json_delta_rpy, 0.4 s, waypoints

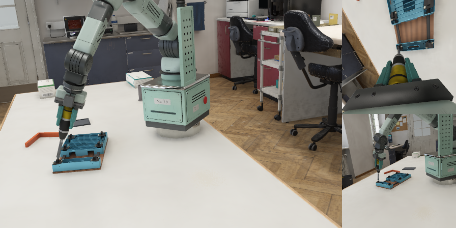R 163 508 946, 32 13 -94, -79 -51 -34, 34. Camera -783 1411 1347, 48 -83 -30, -87 -48 -6

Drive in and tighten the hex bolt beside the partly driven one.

{"arm": {"position": {"x": 32.9, "y": 27.8, "z": 8.1}, "rotation": {"roll": -5.1, "pitch": 13.1, "yaw": -0.6}, "grip": 0.00}}
